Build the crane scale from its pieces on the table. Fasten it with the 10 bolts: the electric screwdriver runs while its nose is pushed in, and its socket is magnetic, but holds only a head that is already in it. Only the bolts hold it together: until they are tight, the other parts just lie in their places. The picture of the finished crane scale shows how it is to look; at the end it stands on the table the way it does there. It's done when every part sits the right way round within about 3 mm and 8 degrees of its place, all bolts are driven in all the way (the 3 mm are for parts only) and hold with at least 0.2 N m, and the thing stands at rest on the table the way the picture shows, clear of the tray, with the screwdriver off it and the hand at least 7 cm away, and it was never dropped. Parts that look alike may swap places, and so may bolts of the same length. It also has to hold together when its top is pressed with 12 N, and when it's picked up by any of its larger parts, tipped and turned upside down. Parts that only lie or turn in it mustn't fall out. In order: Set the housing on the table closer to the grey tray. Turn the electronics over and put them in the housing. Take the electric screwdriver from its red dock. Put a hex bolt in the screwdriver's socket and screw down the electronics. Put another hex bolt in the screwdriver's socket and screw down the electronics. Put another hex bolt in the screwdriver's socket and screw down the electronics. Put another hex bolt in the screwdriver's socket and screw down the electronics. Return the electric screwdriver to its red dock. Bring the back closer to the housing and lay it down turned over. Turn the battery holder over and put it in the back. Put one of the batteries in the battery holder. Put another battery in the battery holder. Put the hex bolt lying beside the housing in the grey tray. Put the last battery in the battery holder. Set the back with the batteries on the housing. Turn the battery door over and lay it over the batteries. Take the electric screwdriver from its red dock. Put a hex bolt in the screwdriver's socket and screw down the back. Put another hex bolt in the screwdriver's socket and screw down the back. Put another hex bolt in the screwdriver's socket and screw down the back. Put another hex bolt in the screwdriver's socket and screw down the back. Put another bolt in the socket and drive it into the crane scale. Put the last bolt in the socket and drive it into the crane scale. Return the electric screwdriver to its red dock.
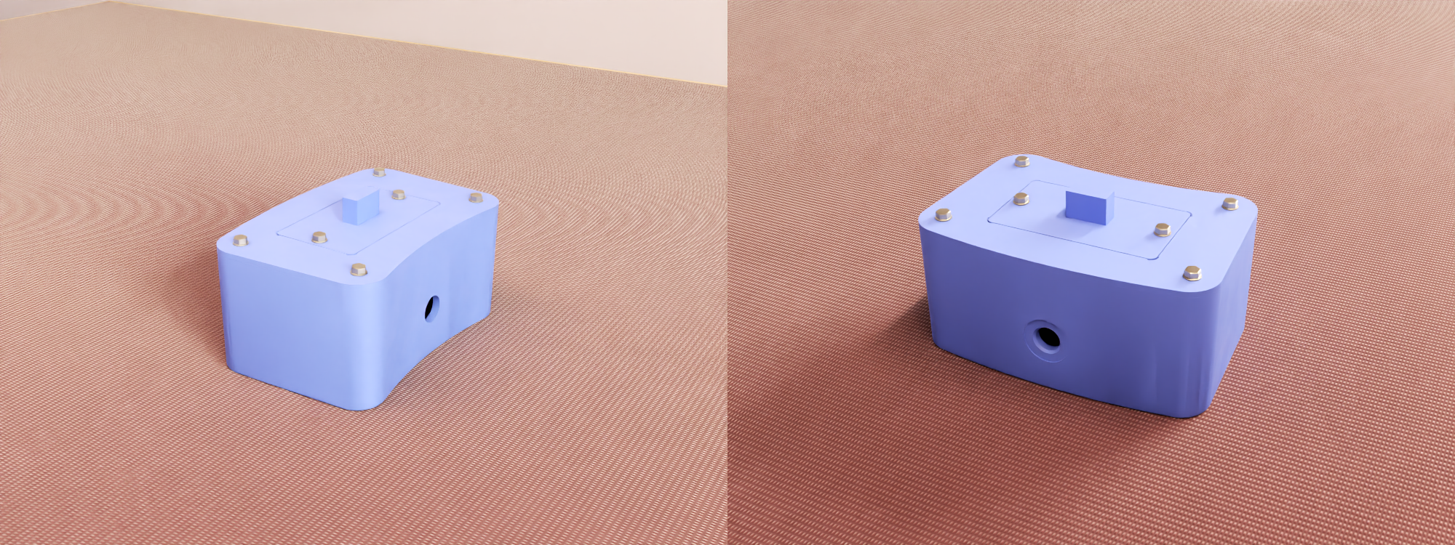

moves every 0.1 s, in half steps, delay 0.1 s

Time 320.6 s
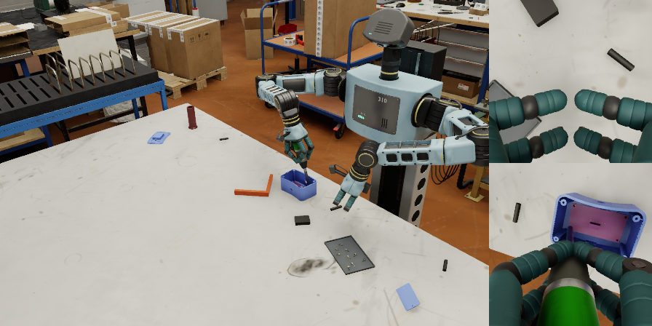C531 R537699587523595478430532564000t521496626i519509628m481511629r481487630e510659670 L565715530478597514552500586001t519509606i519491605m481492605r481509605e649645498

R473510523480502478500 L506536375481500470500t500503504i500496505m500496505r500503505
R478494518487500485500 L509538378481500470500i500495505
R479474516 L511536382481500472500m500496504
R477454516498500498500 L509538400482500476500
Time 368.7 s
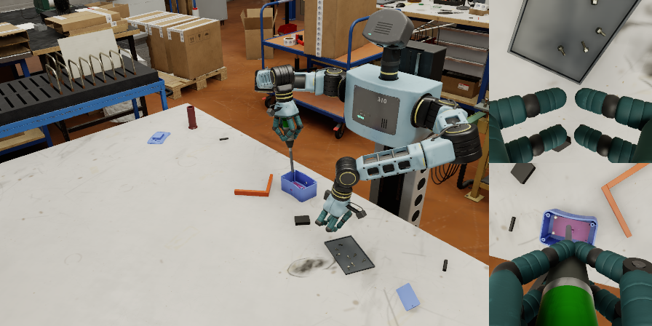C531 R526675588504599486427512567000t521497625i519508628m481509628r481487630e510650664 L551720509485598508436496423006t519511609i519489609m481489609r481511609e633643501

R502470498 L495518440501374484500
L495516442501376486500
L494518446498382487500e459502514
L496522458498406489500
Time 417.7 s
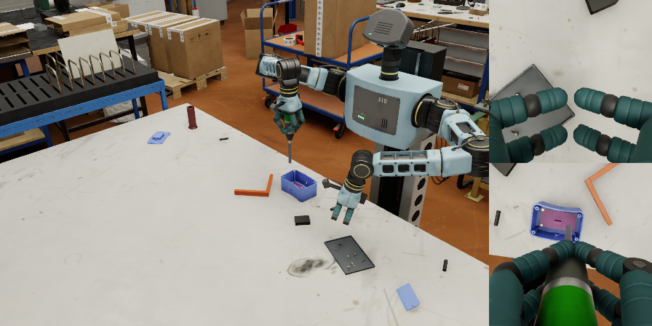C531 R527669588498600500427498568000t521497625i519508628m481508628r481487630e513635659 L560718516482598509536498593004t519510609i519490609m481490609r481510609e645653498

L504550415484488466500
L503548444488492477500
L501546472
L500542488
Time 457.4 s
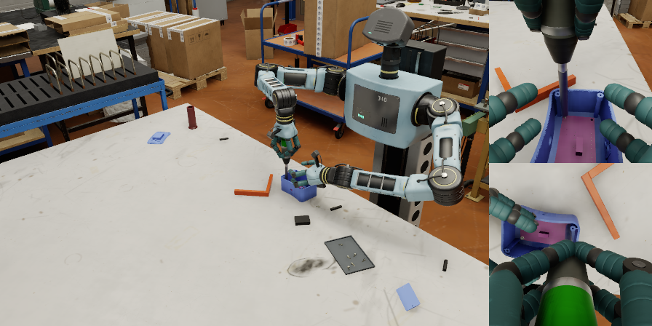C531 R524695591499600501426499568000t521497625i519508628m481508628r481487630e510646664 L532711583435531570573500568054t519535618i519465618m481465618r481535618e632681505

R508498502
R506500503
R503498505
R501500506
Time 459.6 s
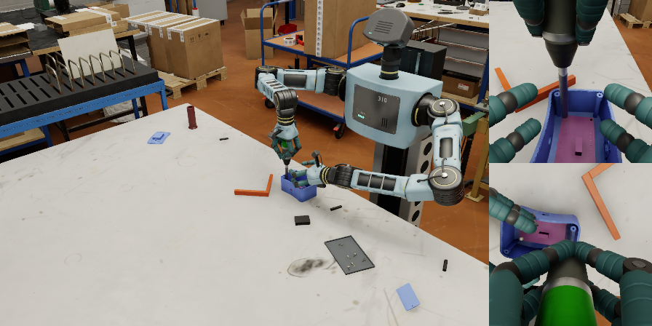C531 R524697591498600501426498567000t521497625i519508628m481508628r481487630e510648664 L533711583435531570573500568054t519535618i519465618m481465618r481535618e632681505

R500512502
R502516502
R502518500
R502518500
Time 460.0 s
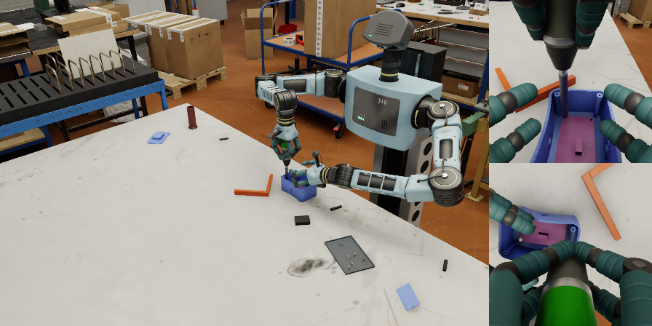C531 R524698591498600501426498568000t521497625i519508628m481508628r481487630e510657663 L533711583435531570573500568054t519535618i519465618m481465618r481535618e632681505

R502520500m500473481
R500522502
R500524502
R500524502r500534477
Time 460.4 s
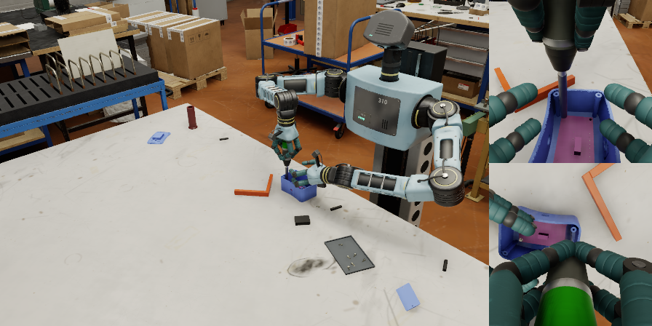C531 R524698591498600501426498568000t521497625i519508628m481508628r481487630e510657663 L533711583435531570573500568054t519535618i519465618m481465618r481535618e632681505

R500526502
Ri500472480
Ri500471480m500472480
hold
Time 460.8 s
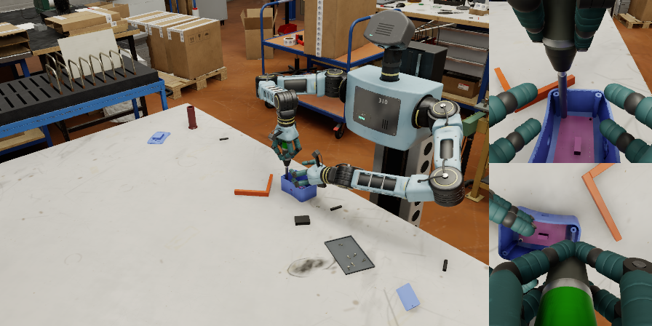C531 R524698591498600500426498568000t521497625i519508628m481508628r481487630e510657663 L533711583435531570573500568054t519535618i519465618m481465618r481535618e632681505

Rt497511493r500535476
R500526500
hold
Rt497512493i500471479m500471479
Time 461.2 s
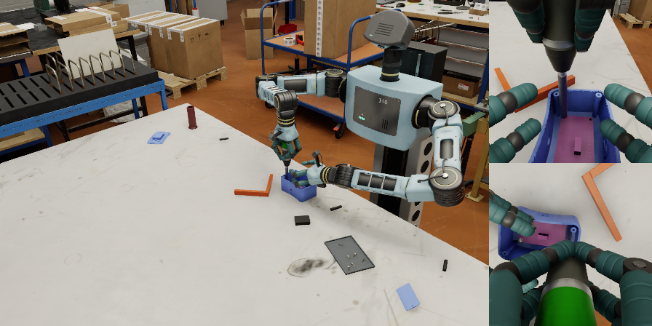C531 R524698591498600501426498568000t521497625i519508628m481508628r481487629e510657663 L533711583435531570573500568054t519535618i519465618m481465618r481535618e632681505

R500526502
hold
hold
hold
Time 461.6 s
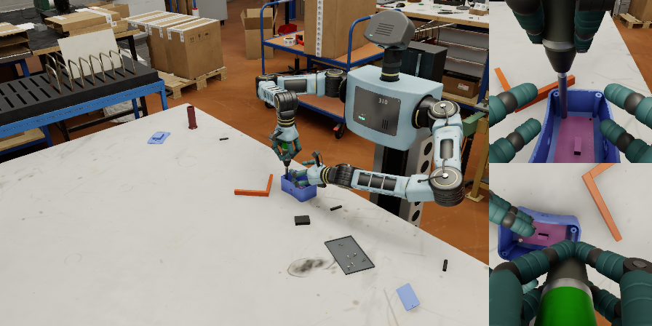C531 R524698591498600501426498568000t521497625i519508628m481508628r481487629e510658663 L533711583435531570573500568054t519535618i519465618m481465618r481535618e632681505

hold
hold
R500526502
hold
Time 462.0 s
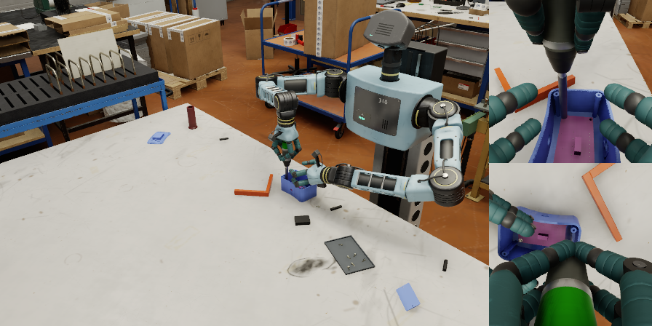C531 R524698591498600501426498568000t521497625i519508628m481508628r481487629e510658663 L533711583435531570573500568054t519535618i519465618m481465618r481535618e632681505

hold
hold
hold
R500526502
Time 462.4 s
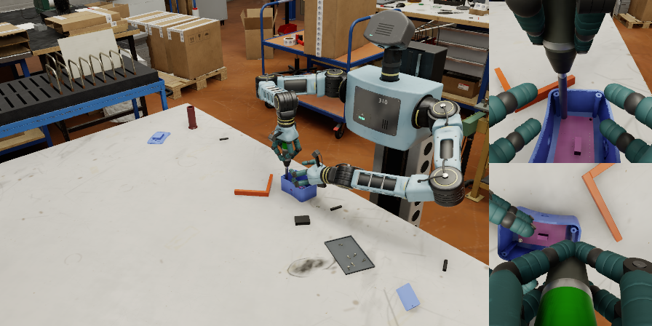C531 R524699591498600501426498568000t521497625i519508628m481508628r481487629e510658663 L533711583435531570573500568054t519535618i519465618m481465618r481535618e632681505

hold
hold
R500526502
hold
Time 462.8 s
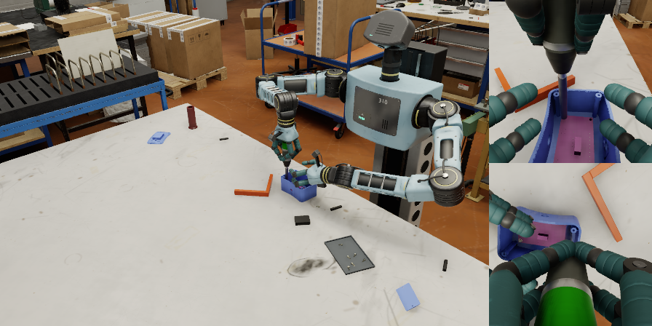C531 R524699591498600501426498568000t521497625i519508627m481508628r481487629e510658663 L533711583435531570573500568054t519535618i519465618m481465618r481535618e632681505

hold
hold
Ri500470479
R500528502
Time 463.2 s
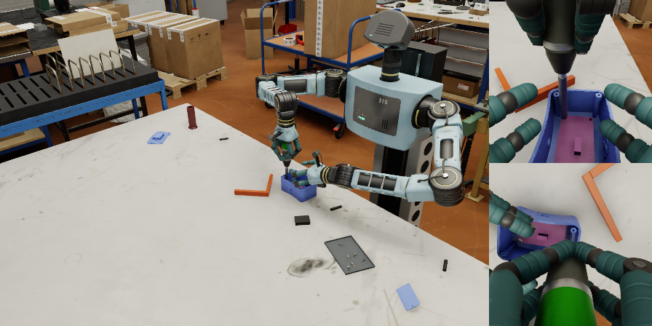C531 R524699591498600501426498567000t521498625i519508627m481508627r481487629e510658663 L533711583435531570573500568054t519535618i519465618m481465618r481535618e632681505

hold
hold
R500526502
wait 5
Re504570491
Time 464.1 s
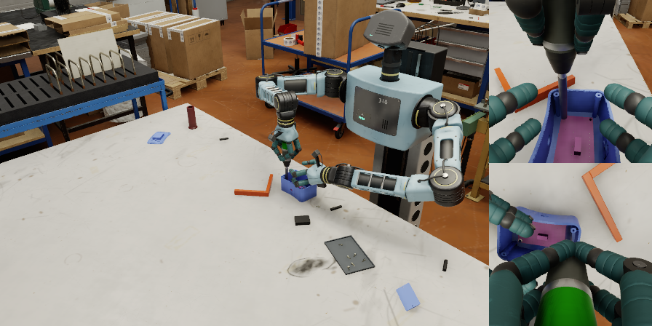C531 R524699591498600501426498567000t521498625i519508627m481508627r481487629e510658663 L533711583435531570573500568054t519535618i519465618m481465618r481535618e632681505

hold
hold
hold
R500524500 L502500498498500498500
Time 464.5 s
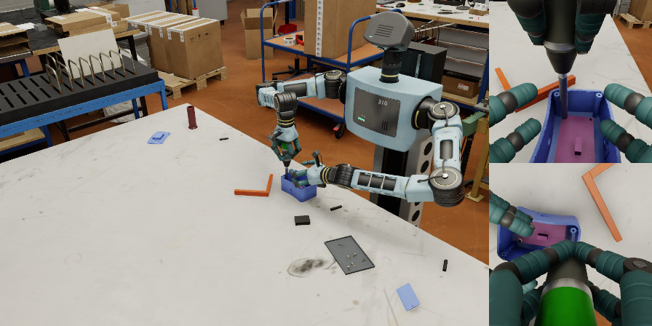C531 R524699591498600500426498567000t521498625i519508627m481508627r481487629e510665662 L533711583435531570573500568054t519535618i519465618m481465618r481535618e632682504

R500514500 L515496487491500492500
R500504500e500492502 L532490470483500484500
R500498502 L555484446473496472500
R502494502e499478506 L573480427465492461500
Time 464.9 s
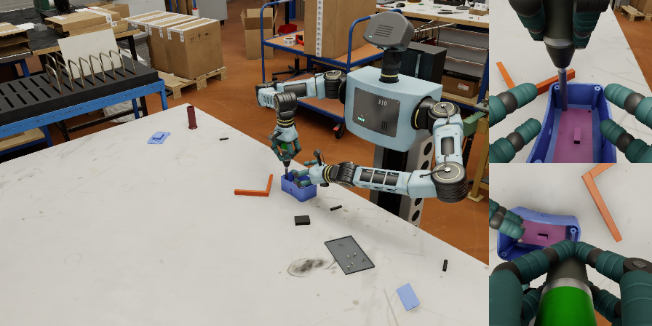C531 R524699591498600501426498567000t521497625i519508627m481508627r481487629e510665661 L536710580437537568573500568054t519535618i519465618m481465618r481535618e632676503

R502494502 L586480415459482451500e552344482
R502496502e499478506 L589482409453474446500t500492493i500508493m500508493r500492493
L588486405452468444500t500489491i500511491m500511491r500489491
R504498501 L582490404455462440500t500490492i500510492m500510492r500490492
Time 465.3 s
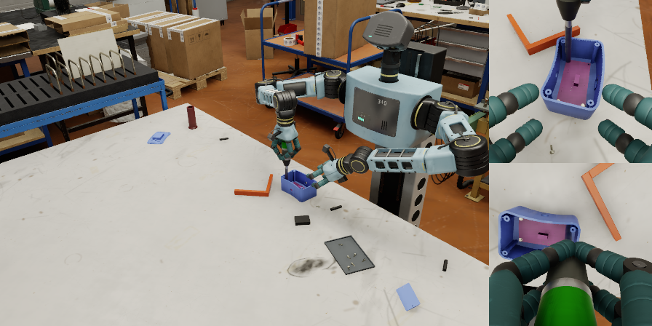C531 R524698591498600501426498568000t521497625i519508627m481508627r481487629e510662662 L549708567444565551566498575045t519531615i519469615m481469615r481531615e640652499

R509498498503500505500 L568498411473448440500t500491497i500509496m500509496r500491496
R516496491508500512500e500480469 L551506418493432442500t500489499i500510499m500510499r500489499
R528498481518500522500e502464439 L531512426515412446500t500488500i500512500m500512500r500488500e509482506
R540498471525500529500e507448412 L517516432528400450500t500499499i500503499m500503499r500497499
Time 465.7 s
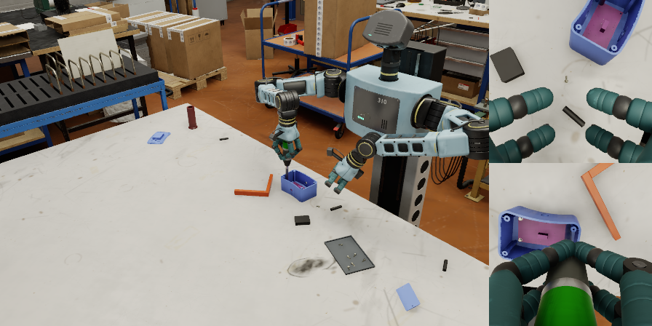C531 R525697590496600502426496567000t521497625i519508628m481508627r481487630e510660661 L558708554456585529545493589024t519520609i519479609m481479609r481521609e647641499

R548502464530500534500e515444391 L511518433535390454500t500497497i500507496m500507496r500494496e503502505
R548506462531500539500e527442383 L507516434537386458500t500494496i500510494m500510494r500491494
R546508464529500538500m500472480e537442385 L505514434534384460500t500492496i500511494m500511494r500490494
R543512470526500536500e543448394 L504516436532382461500t500495498i500507496m500507496r500493496
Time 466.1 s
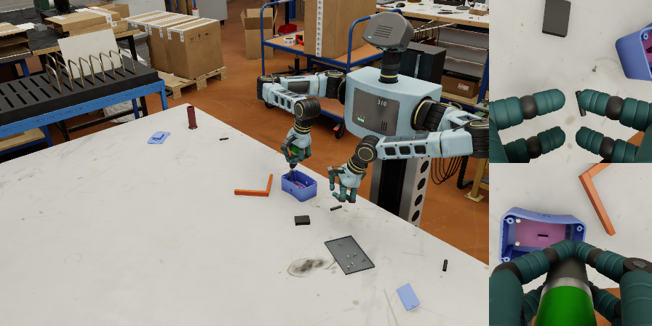C531 R531698584477595520430470564000t521497625i519508628m481508627r481487630e511652645 L561711541466591522477469592004t519511606i519490606m481490605r481510605e648640500

R533508476521500529500i500471480e541458414 L504516436532382463500t500497500i500504499m500504499r500495499
R526502481516500521500e537464436 L502516435529382465500t500503504i500494505m500495505r500504505
R523484484e533460457 L500516437526380468500e490506500
R523462486503500505500e529448475 L498516436522378470500i500495504
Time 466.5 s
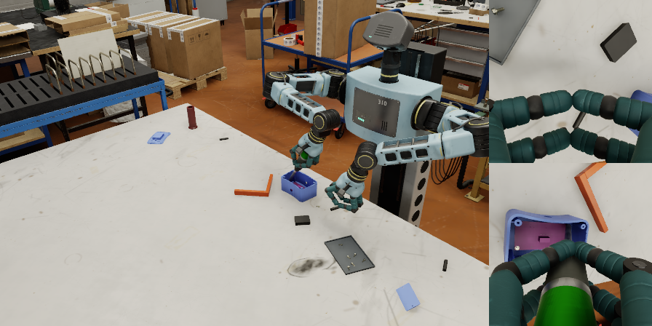C531 R536700580462587531436451559000t521497625i519508628m481508627r481487630e518644630 L561714530472594518421467551001t519509607i519492606m481492606r481508606e647639500

R519440487495500495500e525432499 L498516436520378469500
R507422493488500488500e517420526 L498516436520378471500m500499501
R483410513479500473500e499416577 L498516438517378473500r500501501e480514498
R459402531469500461500e481434621 L499516441515376474500
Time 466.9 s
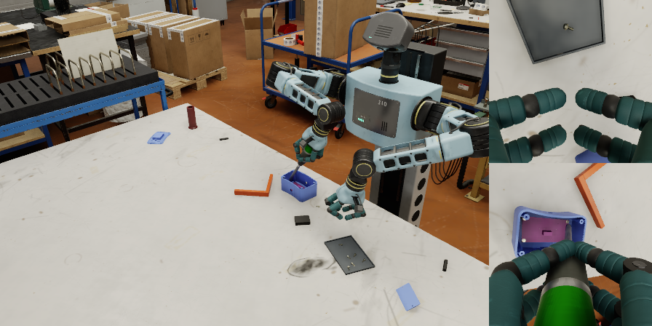C531 R539691578464589529435454560000t521497625i519508628m481507627r481487630e522634628 L561717519478597513403480485006t519511609i519489609m481489609r481511608e645639500

R444398546462500454500 L502516439513376476500
R439402549462500452500 L502518439510374478500
R444416546467500459500 L504520440508374479500e480518498
R456436536474500466500 L504520438508374481500
